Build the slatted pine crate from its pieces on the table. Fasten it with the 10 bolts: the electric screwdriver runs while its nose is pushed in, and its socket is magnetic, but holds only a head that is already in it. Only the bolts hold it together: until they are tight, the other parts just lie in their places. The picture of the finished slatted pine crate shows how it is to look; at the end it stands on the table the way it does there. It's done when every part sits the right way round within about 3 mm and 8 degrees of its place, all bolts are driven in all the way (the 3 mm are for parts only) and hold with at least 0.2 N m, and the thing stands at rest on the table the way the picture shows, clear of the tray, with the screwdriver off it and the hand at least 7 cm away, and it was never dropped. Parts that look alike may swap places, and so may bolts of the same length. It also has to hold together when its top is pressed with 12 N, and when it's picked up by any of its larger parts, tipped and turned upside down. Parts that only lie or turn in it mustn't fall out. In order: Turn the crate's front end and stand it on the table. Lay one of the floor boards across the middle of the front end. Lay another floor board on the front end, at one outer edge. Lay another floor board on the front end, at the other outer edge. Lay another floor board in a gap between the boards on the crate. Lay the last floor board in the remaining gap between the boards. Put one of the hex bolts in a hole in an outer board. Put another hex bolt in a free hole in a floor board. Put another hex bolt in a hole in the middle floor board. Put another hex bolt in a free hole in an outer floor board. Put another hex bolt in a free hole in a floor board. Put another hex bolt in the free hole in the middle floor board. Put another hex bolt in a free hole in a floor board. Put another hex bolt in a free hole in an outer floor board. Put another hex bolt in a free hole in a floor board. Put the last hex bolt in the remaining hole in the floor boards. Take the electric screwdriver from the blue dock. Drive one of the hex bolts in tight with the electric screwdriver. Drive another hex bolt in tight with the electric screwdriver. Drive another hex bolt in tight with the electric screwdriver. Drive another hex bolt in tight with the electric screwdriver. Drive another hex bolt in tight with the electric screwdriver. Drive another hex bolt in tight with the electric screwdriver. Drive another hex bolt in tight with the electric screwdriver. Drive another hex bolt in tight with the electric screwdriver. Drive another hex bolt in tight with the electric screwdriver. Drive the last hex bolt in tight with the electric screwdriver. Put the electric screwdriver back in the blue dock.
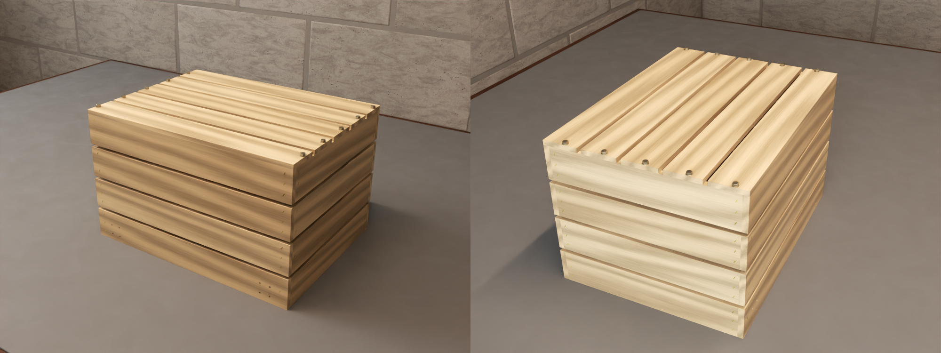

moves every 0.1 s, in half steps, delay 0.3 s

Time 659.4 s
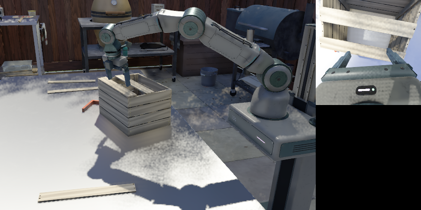C522 R458611594512597520576504435110e534538556

R491502504489514508500
R494504505490510507500
R495502506494508505500
R495502504496506505500
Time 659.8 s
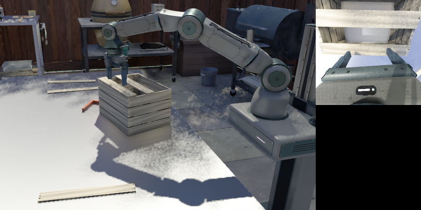C522 R455612596505600506565501424110e534540564

R497502502496506505500
R497500502
R497500502497504502500
hold
